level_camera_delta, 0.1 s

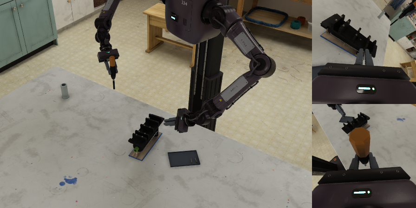R -223 1093 1714, 31 65 -70, -92 0 -40, 28. L 69 1193 1404, -77 49 41, 16 -46 87, 6. Base. Camera 1332, 1 61 79, 100 -1 0

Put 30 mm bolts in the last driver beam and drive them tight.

R500499500500500500473 L480484514486510530498 B500500500
